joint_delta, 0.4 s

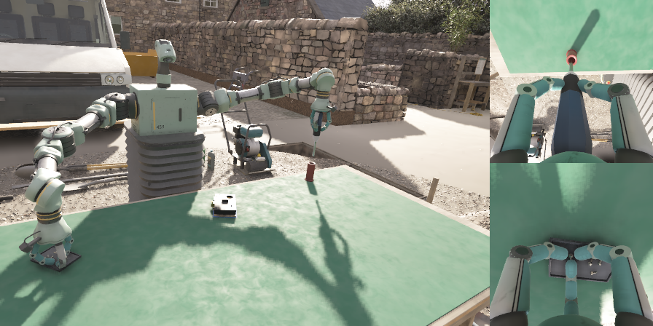R joints 78 44 -88 41 -120 96 -50, 591 -497 4, 0 0 -100, -95 -30 0, 13, tips 0 -15 132, 12 7 132, -12 7 131. L joints 141 75 -126 65 -136 137 -126, 386 652 276, 0 0 -100, 47 -88 0, 26, tips 0 19 144, 18 -10 144, -20 -13 145. Torso joints 282. Base. Camera 1522 -455 650, -80 49 -35, 50 86 7

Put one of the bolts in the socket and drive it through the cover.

R500512500529497501518504t500499500i501501500m497501502 L502499499500498502499485t500477487i465517472m538519470 B500500500
